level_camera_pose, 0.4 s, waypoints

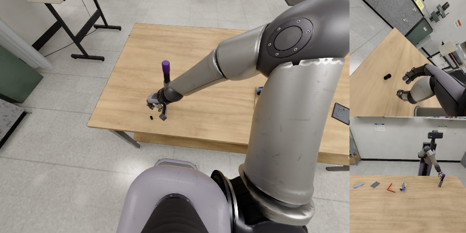R -92 497 285, 1 100 0, -88 0 47, 24, tips 12 21 104, 20 57 105, 6 58 105, -8 34 56. Base. Head 8 64. Camera 566, 0 90 44, 100 0 0
R477624321501600500412500547024t500500500i500500500m500500500r500500500 B500500500 E500500

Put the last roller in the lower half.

R469628321500600500408500539024 B500499500
